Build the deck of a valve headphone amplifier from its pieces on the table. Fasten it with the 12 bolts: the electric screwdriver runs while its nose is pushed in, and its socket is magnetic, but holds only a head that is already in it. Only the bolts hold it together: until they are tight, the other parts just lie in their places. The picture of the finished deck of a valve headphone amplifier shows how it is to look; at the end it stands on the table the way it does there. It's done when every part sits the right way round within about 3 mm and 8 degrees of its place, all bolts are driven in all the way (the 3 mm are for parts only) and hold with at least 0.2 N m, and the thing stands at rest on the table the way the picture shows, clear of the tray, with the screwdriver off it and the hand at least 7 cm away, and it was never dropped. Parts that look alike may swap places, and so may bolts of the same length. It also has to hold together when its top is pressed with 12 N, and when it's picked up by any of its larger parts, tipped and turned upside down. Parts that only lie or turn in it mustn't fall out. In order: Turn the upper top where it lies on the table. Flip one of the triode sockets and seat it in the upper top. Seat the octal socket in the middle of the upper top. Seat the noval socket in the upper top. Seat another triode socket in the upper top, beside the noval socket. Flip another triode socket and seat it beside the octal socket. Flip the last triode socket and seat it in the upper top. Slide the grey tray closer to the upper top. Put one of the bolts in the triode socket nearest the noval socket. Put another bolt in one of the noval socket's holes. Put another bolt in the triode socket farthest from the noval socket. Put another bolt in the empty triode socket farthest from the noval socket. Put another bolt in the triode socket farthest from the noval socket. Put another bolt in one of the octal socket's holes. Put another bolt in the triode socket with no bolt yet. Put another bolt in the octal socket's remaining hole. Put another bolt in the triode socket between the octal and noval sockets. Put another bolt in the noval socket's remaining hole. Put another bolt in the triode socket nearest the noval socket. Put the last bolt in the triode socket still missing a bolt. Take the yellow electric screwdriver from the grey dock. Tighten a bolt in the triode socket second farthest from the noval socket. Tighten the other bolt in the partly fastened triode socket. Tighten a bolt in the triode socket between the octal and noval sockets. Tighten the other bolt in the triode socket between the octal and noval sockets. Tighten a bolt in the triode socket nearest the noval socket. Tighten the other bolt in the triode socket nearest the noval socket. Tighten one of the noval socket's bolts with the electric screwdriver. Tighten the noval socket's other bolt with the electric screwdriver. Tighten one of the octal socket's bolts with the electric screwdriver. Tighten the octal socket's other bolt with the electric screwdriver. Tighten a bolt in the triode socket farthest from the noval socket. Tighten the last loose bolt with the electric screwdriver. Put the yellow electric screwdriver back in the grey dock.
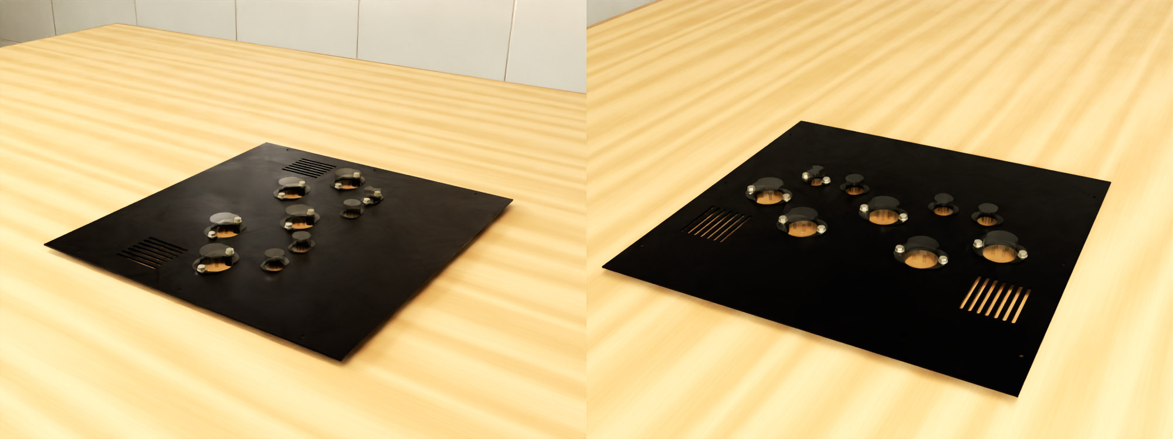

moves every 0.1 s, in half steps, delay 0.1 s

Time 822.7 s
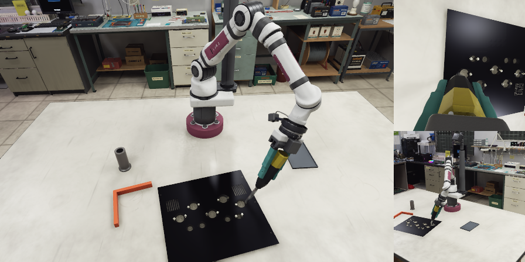C537 R545636372464590474411459480033

R504492500500500496500
R498482500503500490500
R492476497503500488500
R485472491503500488500
